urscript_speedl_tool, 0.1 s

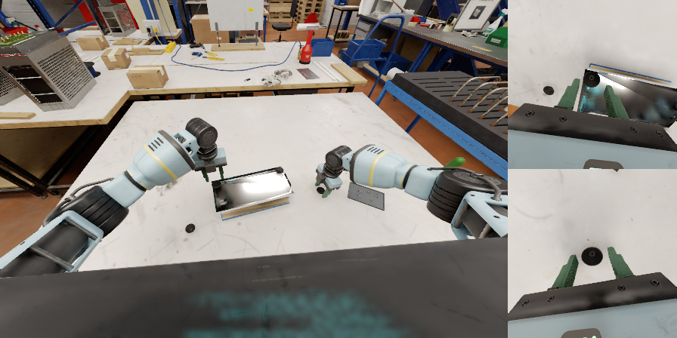R 305 641 429, -1 100 0, 25 0 -97, 56. L -151 513 402, 0 100 0, 96 0 27, 46. Base. Camera 664, 0 76 65, 100 0 0

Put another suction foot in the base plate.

speedl(in_tool([0.000, 0.000, 0.000, 0.00, 0.00, 0.00]), a=5) # right
rq_move(126) # right
speedl(in_tool([0.000, 0.000, 0.000, 0.00, 0.00, 0.00]), a=5) # left
rq_move(149) # left
set_base([0.000, 0.000, 0.00])
